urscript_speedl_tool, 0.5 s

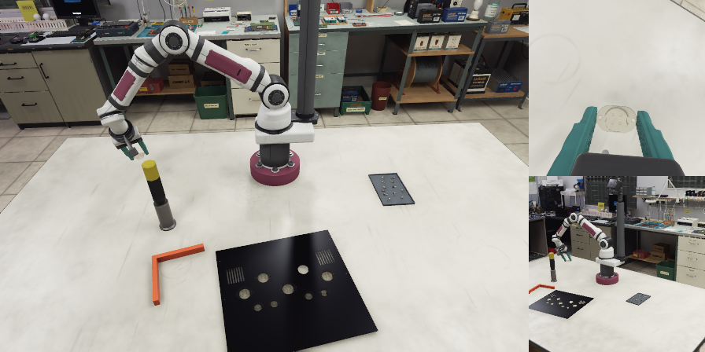R -457 613 918, -8 87 49, 90 -14 40, 41. Camera 675, -2 62 78, 100 3 0

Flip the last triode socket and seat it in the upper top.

speedl(in_tool([-0.175, 0.072, -0.082, -0.20, -0.79, -0.70]), a=5)
rq_move(251)
